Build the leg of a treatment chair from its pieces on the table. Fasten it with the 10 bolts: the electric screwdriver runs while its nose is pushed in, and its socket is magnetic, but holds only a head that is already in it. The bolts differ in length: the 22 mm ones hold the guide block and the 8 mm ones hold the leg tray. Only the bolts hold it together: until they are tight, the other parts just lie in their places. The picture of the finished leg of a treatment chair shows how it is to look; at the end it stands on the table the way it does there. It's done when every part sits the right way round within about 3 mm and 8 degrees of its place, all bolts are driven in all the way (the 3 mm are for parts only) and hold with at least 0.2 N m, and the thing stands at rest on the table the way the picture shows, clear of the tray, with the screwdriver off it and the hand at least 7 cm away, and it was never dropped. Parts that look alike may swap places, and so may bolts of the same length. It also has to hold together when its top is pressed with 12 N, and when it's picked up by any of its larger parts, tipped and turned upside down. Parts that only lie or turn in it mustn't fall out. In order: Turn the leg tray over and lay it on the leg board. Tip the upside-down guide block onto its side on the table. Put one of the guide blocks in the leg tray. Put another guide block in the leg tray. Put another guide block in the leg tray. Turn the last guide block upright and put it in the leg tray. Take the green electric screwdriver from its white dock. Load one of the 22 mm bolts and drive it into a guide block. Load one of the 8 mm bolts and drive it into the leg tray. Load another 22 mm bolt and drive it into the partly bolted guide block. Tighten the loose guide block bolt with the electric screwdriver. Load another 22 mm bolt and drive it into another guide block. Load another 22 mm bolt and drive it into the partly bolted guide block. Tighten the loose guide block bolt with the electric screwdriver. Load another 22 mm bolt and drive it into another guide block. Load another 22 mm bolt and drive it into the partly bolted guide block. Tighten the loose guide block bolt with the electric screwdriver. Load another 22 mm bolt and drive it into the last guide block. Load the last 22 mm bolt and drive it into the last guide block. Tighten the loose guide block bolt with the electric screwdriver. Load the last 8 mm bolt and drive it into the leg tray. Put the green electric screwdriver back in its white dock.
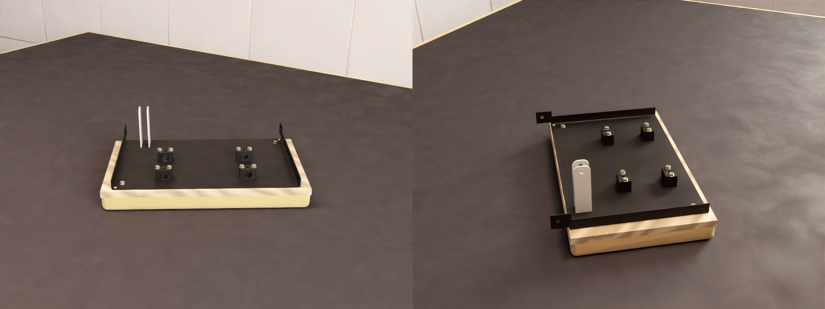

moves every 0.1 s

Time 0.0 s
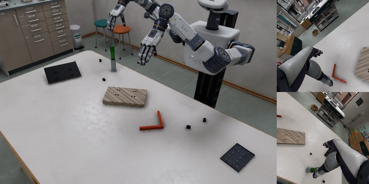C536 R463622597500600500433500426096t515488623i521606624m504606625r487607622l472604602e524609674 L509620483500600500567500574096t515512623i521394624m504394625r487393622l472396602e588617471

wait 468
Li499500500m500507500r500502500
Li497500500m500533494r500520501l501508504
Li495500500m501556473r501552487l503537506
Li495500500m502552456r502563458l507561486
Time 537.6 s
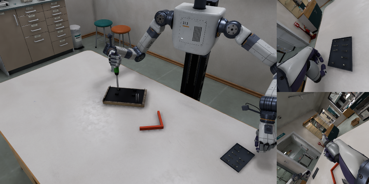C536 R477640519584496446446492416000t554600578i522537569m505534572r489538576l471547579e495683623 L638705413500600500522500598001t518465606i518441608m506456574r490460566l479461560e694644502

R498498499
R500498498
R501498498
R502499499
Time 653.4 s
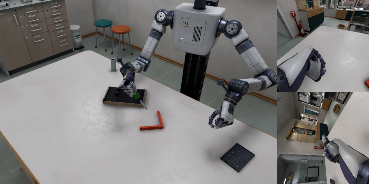C536 R496649460563471428439539431000t554600578i522536568m506534571r489538576l471547579e504684585 L580681429440580504500495600000t518460606i519448608m507455563r490457556l478458551e674664500

R517506451505506487500e504486466 L464523513504489509500
R518506449505506487500e511486461 L466532512503490508500
R519507449505506487500 L467538511502491507500
R520507450505507487500e534487456 L470538510502492506500
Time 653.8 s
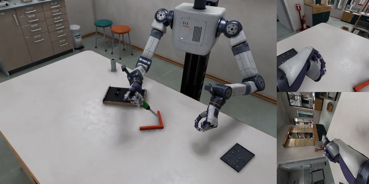C536 R502651441552465422442552438000t554600578i522536568m506534571r489538576l471547579e508679571 L566692434432573499488490599000t518460606i519448608m507455563r490457556l478458551e662675506

R520508452505506487500e531483459 L472531508502493506500
R521509459504505488500e523482466 L476522507502495505500
R520511467503504490500e518484473 L480514505501497503500
R518511477503503493500e515489482 L485506503500498502500
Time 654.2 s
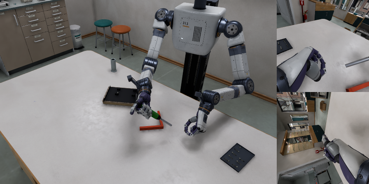C536 R509655424541461418447563444000t554600578i522536568m506534571r489538576l471547579e516672558 L556702436427569496481487597000t518460606i519448608m507455563r490457556l478458551e653682511

R516510486502502496500e512493488 L490500501
R512507494 L496498500500499500500
R509505498501501499500e505501499
R504503500
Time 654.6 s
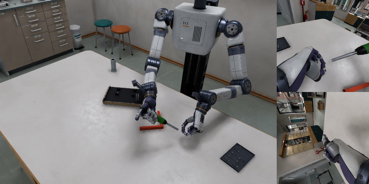C536 R514658420538461416448566445000t554600578i522536568m506534571r489538576l471547579e520671555 L553702436427568495480486597000t518460606i519448608m507455563r490457556l478458551e650683511

hold
R500500500 L500499500
hold
hold
R500499500501500499500
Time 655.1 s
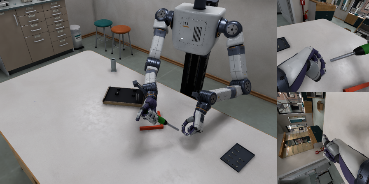C536 R515659420538461416448566446000t554600578i522536568m506534571r489538576l471547579e520671555 L553702436427568495480486597000t518460606i519448608m507455563r490457556l478458551e650683511

hold
hold
hold
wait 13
L496498498501501501500
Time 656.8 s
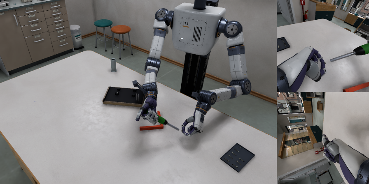C536 R515658420538461416448567446000t554600578i522536568m506534571r489538576l471547579e520671555 L553702436427568495480486597000t518460606i519448608m507455563r490457556l478458551e650683511

L490495496502503502500
L488493497
L491494499
L496496500
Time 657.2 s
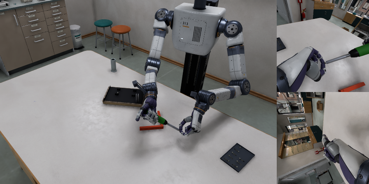C536 R514659420538461416448567446000t554600578i522536568m506534571r489538576l471547579e520671555 L549700436426567498483484597000t518460606i519448608m507455563r490457556l478458551e647682509

L498497500
L499498500
L499499501
L499499501499502500500
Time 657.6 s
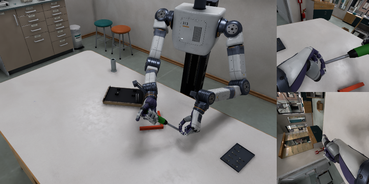C536 R515658420538461416448567446000t554600578i522536568m506534571r489538576l471547579e520671555 L549699435426567498483484597000t518460606i519448608m507455563r490457556l478458551e647682509

L500499501497503500500
L500499500495505500500
L500499500494507500500
L500499499494508500500
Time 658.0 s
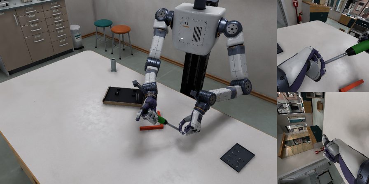C536 R515658420538461416448567446000t554600578i522536568m506534571r489538576l471547579e520671555 L548699436426567499489490599000t518460606i519448608m507455563r490457556l478458551e649681508

L500499498494508500500
hold
hold
L500500500
L501501500
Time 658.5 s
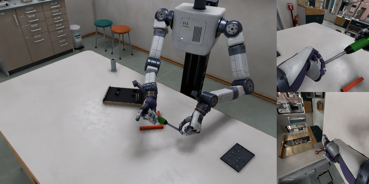C536 R515658420538461416448567446000t554600578i522536568m505534571r489538576l471547579e520671555 L548699435426567501496495600000t518460606i519448608m507455563r490457556l478458551e651680507

L502502500
L504502500
L505503500
L505503501t500496498
